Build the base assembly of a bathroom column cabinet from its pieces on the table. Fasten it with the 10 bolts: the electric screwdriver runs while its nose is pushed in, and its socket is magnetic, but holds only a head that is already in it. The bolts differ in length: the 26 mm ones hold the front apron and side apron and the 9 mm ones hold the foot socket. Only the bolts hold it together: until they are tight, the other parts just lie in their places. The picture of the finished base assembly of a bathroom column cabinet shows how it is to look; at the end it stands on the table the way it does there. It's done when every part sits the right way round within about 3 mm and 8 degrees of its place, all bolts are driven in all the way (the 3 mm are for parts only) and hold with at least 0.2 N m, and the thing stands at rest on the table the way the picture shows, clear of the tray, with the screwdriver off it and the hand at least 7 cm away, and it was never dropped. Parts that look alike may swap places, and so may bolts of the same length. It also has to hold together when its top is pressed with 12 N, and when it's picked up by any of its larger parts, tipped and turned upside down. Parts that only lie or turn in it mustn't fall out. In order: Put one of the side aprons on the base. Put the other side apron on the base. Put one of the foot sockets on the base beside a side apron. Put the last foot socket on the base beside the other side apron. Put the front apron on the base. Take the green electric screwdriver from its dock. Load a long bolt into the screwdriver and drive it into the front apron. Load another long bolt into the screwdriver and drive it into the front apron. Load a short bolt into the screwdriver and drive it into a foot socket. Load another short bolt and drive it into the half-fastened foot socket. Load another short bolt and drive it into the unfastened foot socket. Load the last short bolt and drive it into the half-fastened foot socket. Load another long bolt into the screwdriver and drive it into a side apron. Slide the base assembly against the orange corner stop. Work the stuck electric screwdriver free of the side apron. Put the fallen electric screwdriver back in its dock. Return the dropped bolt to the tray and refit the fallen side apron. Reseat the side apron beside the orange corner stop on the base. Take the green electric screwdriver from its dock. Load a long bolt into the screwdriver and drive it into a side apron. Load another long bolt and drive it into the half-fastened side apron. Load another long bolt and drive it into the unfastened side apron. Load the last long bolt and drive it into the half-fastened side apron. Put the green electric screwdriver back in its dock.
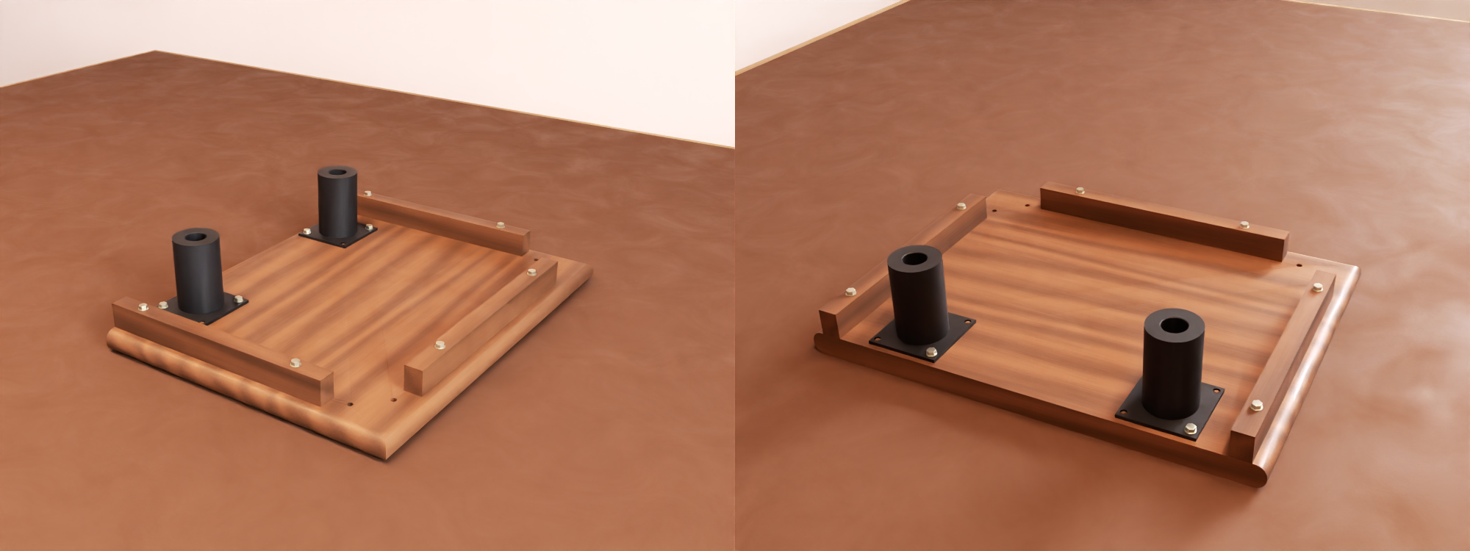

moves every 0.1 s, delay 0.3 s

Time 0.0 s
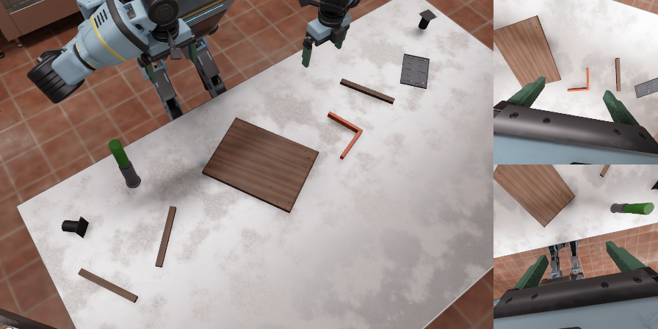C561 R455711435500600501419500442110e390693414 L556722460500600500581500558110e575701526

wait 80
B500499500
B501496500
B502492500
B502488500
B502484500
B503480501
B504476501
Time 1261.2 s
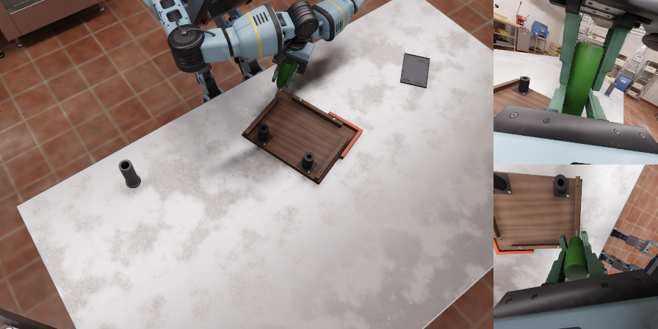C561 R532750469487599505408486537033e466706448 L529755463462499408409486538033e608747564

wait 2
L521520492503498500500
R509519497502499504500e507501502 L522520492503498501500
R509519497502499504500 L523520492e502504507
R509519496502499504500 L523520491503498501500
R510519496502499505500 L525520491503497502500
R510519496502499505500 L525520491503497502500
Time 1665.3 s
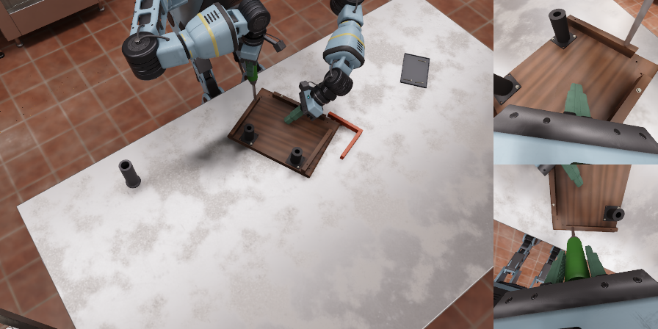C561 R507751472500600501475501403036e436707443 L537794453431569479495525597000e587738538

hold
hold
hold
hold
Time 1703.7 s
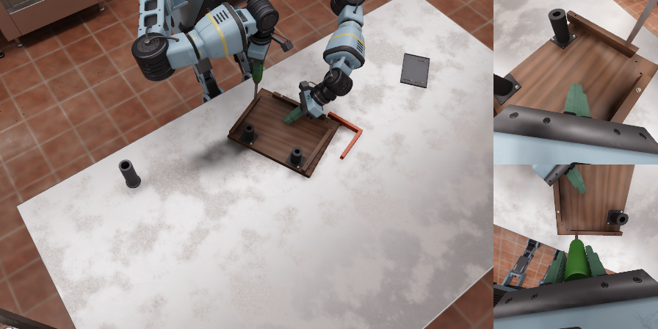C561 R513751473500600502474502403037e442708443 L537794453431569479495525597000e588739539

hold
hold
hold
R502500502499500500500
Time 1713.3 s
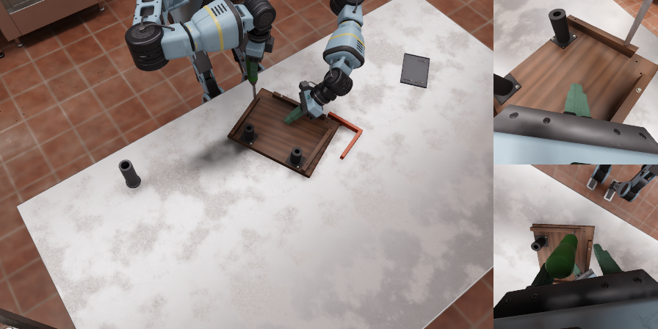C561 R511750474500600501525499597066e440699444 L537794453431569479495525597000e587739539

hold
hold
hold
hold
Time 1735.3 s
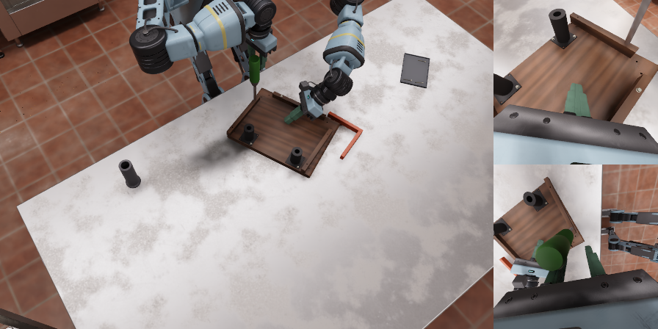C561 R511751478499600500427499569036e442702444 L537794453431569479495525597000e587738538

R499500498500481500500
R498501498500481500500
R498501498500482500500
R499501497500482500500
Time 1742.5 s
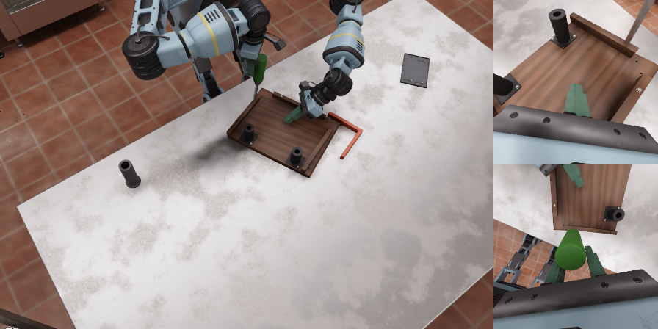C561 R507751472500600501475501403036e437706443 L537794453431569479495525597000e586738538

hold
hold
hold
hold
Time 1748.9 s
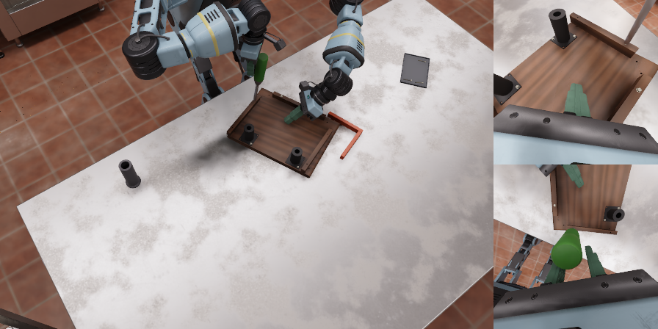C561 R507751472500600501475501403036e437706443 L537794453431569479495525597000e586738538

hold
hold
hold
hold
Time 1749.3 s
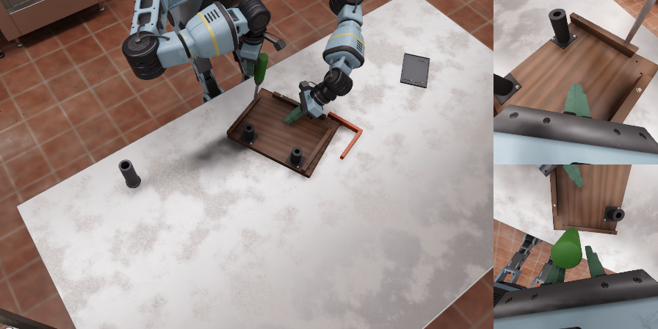C561 R507751472500600501475501403036e437706443 L537794453431569479495525597000e586738538

hold
hold
hold
hold
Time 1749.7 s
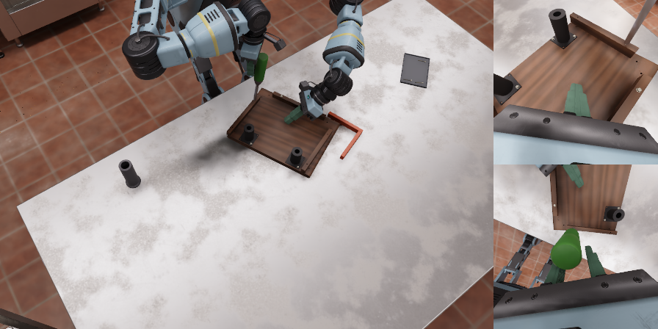C561 R507751472500600501475501403036e437706443 L537794453431569479495525597000e586738538

hold
hold
hold
hold
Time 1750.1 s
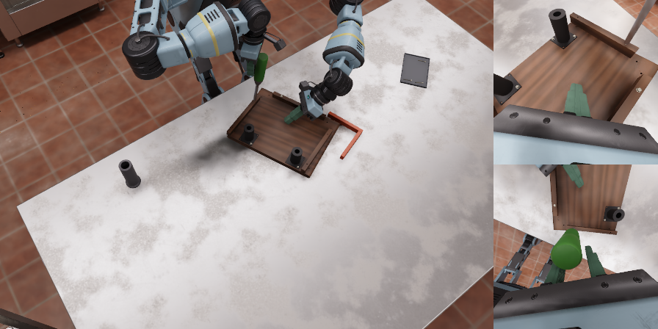C561 R507751472500600501475501403036e437706443 L537794453431569479495525597000e586738538

hold
hold
hold
hold
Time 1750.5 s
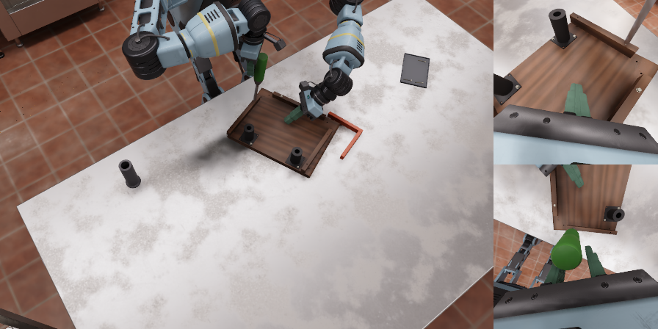C561 R507751472500600501475501403036e437706443 L537794453431569479495525597000e586738538

hold
hold
hold
hold
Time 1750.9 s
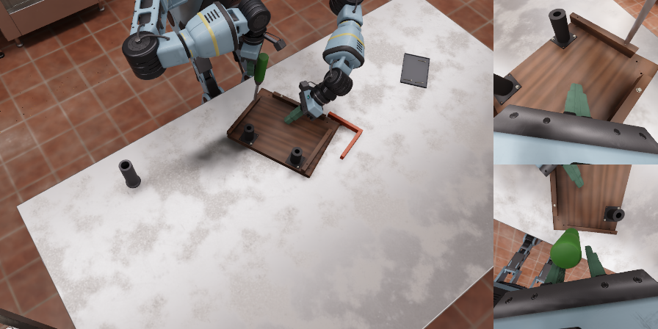C561 R507751472500600501475501403036e437706443 L537794453431569479495525597000e586738538

hold
hold
hold
hold
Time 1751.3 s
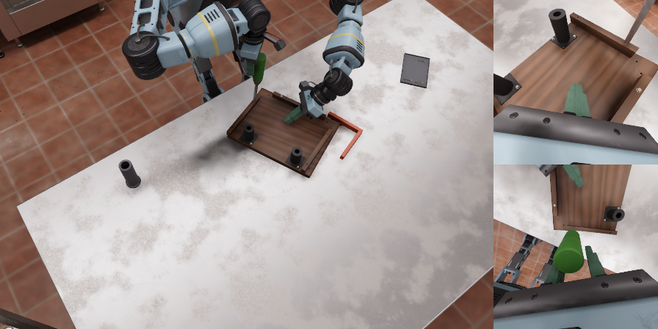C561 R507751472500600501475501403036e437706443 L537794453431569479495525597000e586738538

hold
hold
hold
hold
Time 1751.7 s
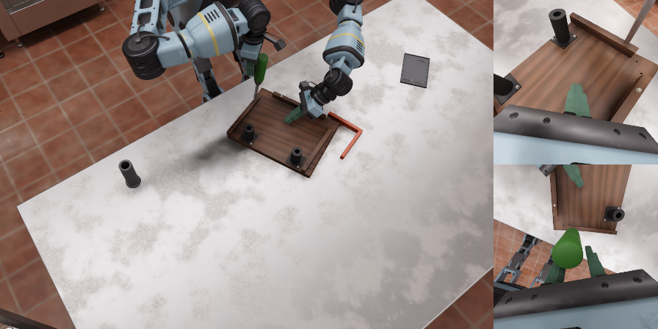C561 R507751472500600501475501403036e437706443 L537794453431569479495525597000e586738538

hold
hold
hold
hold
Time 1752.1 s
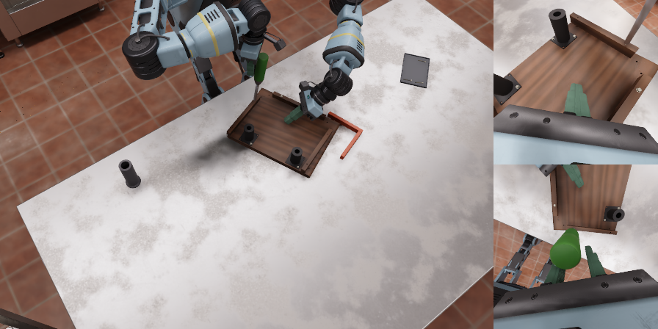C561 R507751472500600501475501403036e437706443 L537794453431569479495525597000e586738538

hold
hold
hold
hold
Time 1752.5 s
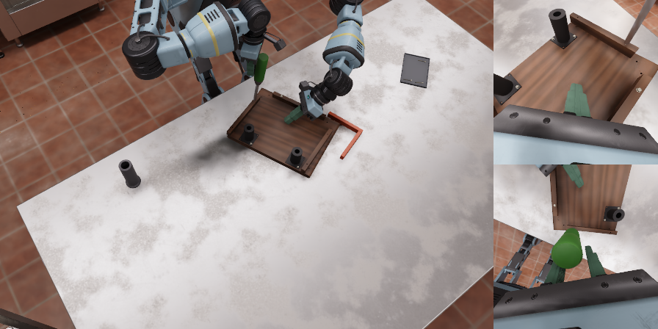C561 R507751472500600501475501403036e437706443 L537794453431569479495525597000e586738538

hold
hold
hold
hold
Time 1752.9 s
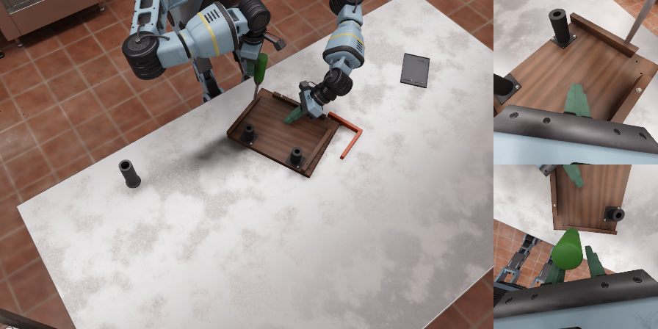C561 R507751472500600501475501403036e437706443 L537794453431569479495525597000e586738538

hold
hold
hold
hold
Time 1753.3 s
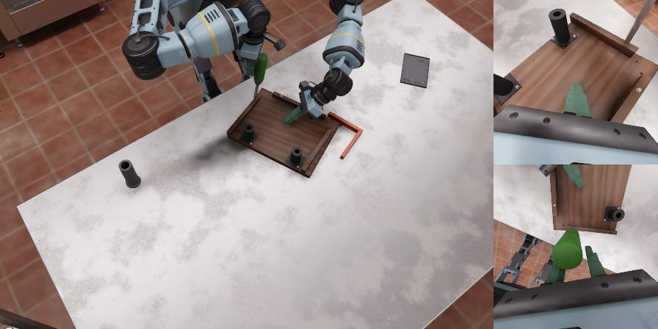C561 R507751472500600501475501403036e437706443 L537794453431569479495525597000e586738538

hold
hold
hold
hold
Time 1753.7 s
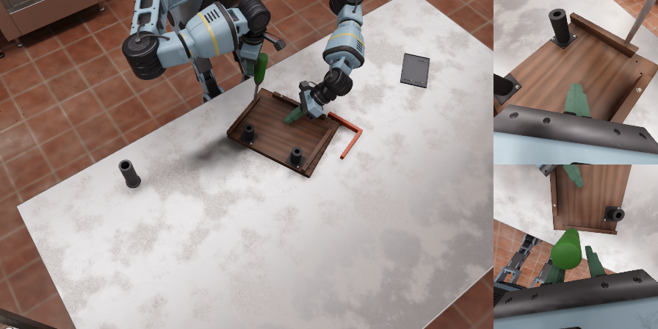C561 R507751472500600501475501403036e437706443 L537794453431569479495525597000e586738538

hold
hold
hold
hold
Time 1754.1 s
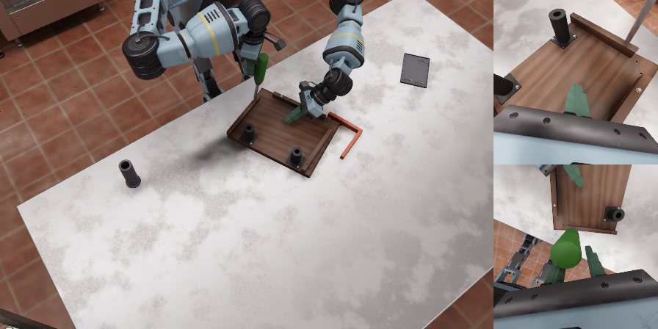C561 R507751472500600501475501403036e437706443 L537794453431569479495525597000e586738538

hold
hold
hold
hold
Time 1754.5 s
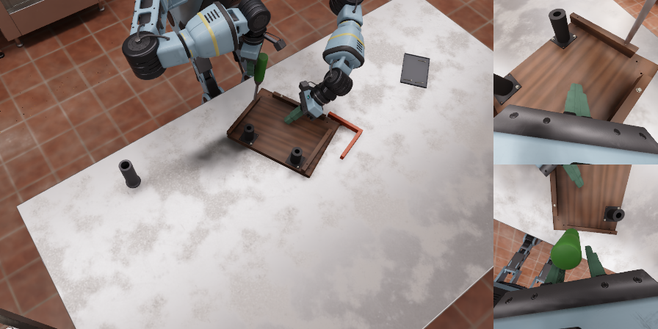C561 R507751472500600501475501403036e437706443 L537794453431569479495525597000e586738538

hold
hold
hold
hold
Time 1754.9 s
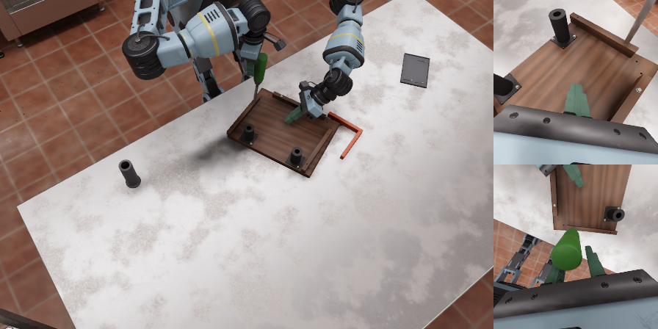C561 R507751472500600501475501403036e437706443 L537794453431569479495525597000e586738538

hold
hold
hold
hold
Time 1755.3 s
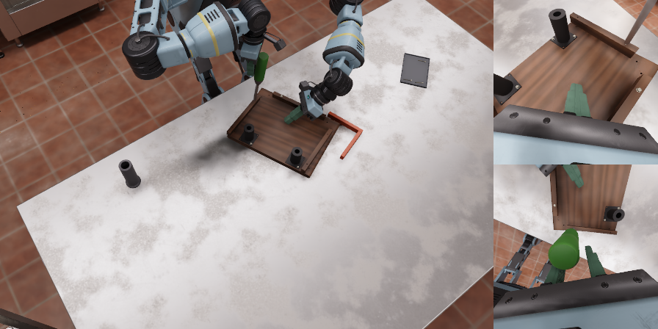C561 R507751472500600501475501403036e437706443 L537794453431569479495525597000e586738538

hold
hold
hold
hold
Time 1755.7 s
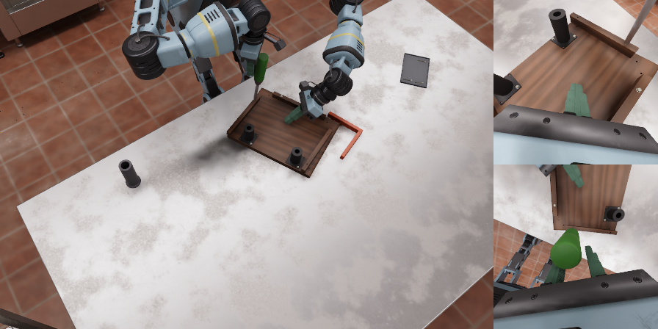C561 R507751472500600501475501403036e437706443 L537794453431569479495525597000e586738538

hold
hold
hold
hold
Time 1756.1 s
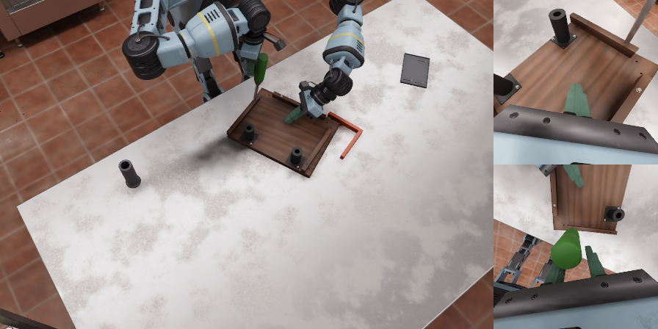C561 R507751472500600501475501403036e437706443 L537794453431569479495525597000e586738538

hold
hold
hold
hold
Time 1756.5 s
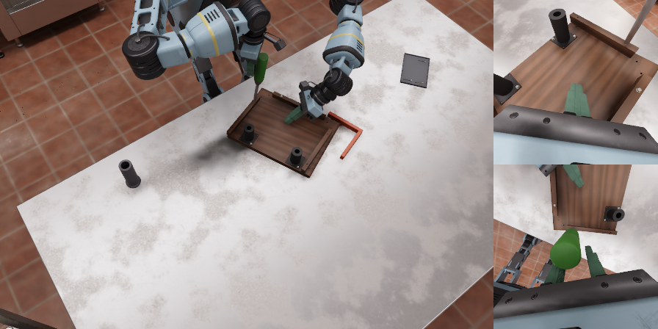C561 R507751472500600501475501403036e437706443 L537794453431569479495525597000e586738538

hold
hold
hold
hold
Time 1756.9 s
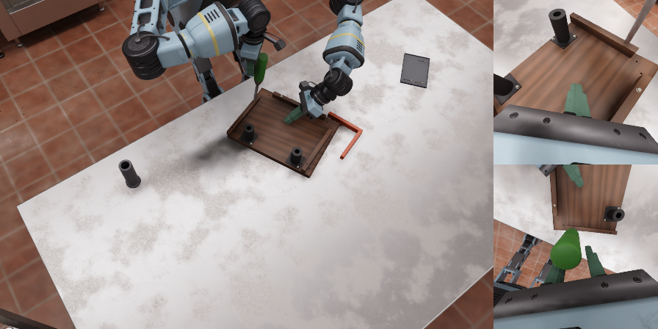C561 R507751472500600501475501403036e437706443 L537794453431569479495525597000e586738538

hold
hold
hold
hold
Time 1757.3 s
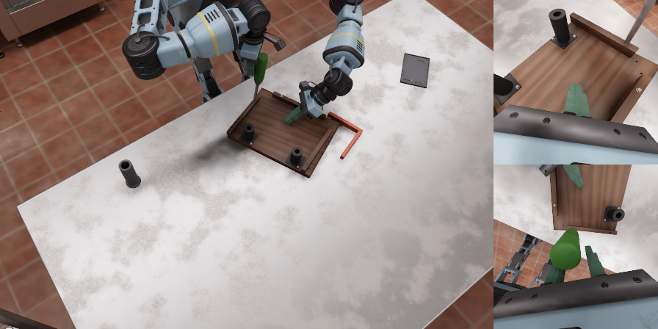C561 R507751472500600501475501403036e437706443 L537794453431569479495525597000e586738538

hold
hold
hold
hold
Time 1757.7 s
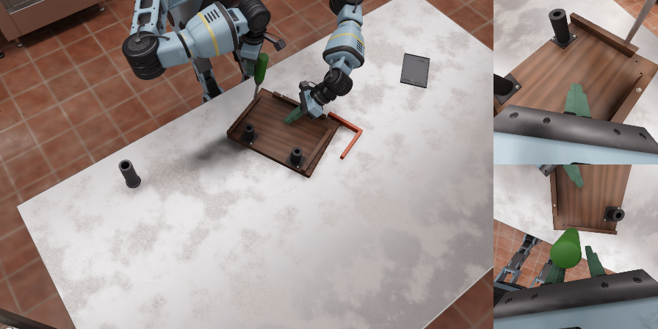C561 R507751472500600501475501403036e437706443 L537794453431569479495525597000e586738538

hold
hold
hold
hold
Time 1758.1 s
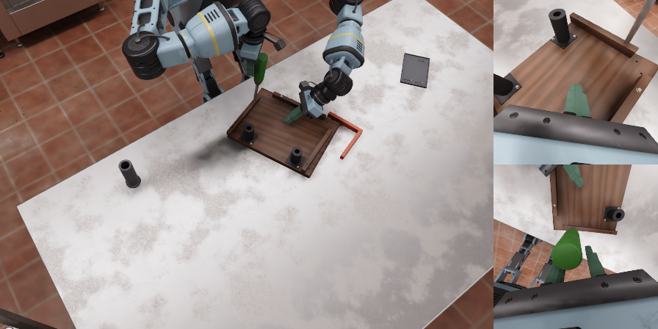C561 R507751472500600501475501403036e437706443 L537794453431569479495525597000e586738538

hold
hold
hold
hold
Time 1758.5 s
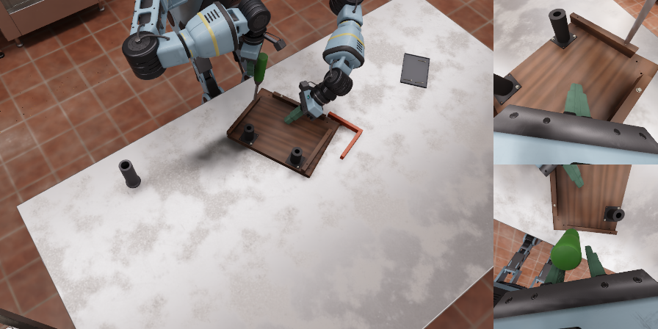C561 R507751472500600501475501403036e437706443 L537794453431569479495525597000e586738538

hold
hold
hold
hold
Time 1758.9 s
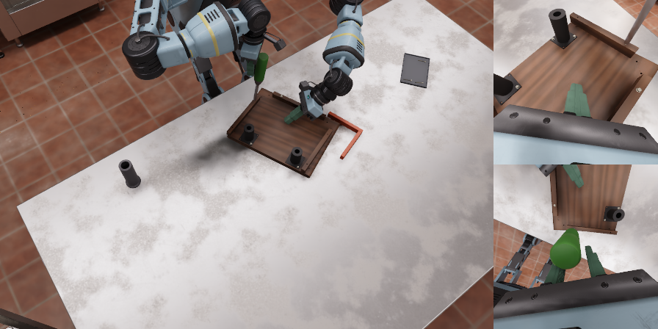C561 R507751472500600501475501403036e437706443 L537794453431569479495525597000e586738538

hold
hold
hold
hold
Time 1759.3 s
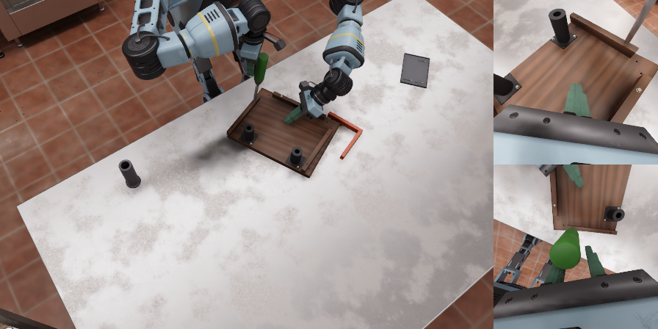C561 R507751472500600501475501403036e437706443 L537794453431569479495525597000e586738538

hold
hold
hold
hold
